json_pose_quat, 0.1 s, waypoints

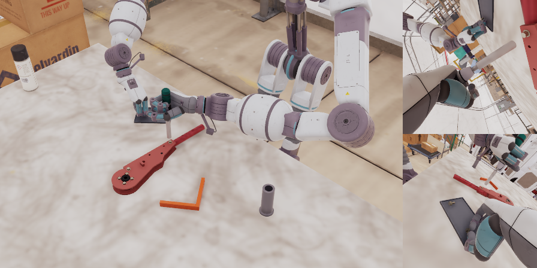R 470 -358 763, 0 0 -100, 30 95 0, 0, tips 25 46 131, 28 71 133, 9 55 89. L 605 -120 977, 97 -23 5, 24 97 -5, 0, tips 47 -77 128, 30 -52 80, 7 -50 80. Base. Camera 1337 900 1970, -52 -54 -66, -70 71 -3
{"right": {"position": [0.470, -0.358, 0.763], "rotation": [0.002, -0.150, -0.989, 0.001], "gripper": 0.000, "thumb": [0.025, 0.046, 0.131], "index": [0.028, 0.071, 0.133], "middle": [0.009, 0.055, 0.089]}, "left": {"position": [0.605, -0.120, 0.977], "rotation": [0.717, 0.064, 0.686, -0.103], "gripper": 0.000, "thumb": [0.047, -0.077, 0.128], "index": [0.030, -0.052, 0.080], "middle": [0.007, -0.050, 0.080]}, "base": [0.000, 0.000, 0.000]}

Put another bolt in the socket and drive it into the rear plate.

{"right": {"position": [0.470, -0.358, 0.761], "thumb": [0.025, 0.049, 0.131], "index": [0.028, 0.069, 0.133], "middle": [0.009, 0.055, 0.083]}, "left": {"position": [0.604, -0.120, 0.976], "rotation": [0.712, 0.064, 0.692, -0.101], "thumb": [0.046, -0.080, 0.126], "index": [0.030, -0.059, 0.073], "middle": [0.008, -0.050, 0.079]}}
